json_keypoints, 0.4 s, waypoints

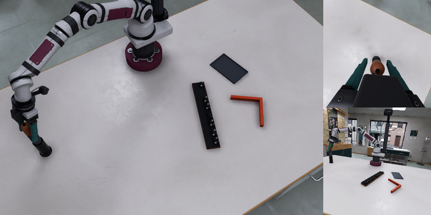R 222 -569 175, 11 -30 -95, -94 -35 0, 58. Camera 888 -409 1184, -44 25 -86, 50 86 -1
{"arm": {"points": [208.8, -532.6, 289.1, 258.3, -554.9, 175.2, 185.4, -582.1, 175.4]}}

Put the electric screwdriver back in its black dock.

{"arm": {"points": [208.9, -531.5, 332.8, 258.4, -553.7, 218.9, 185.5, -580.9, 219.1]}}
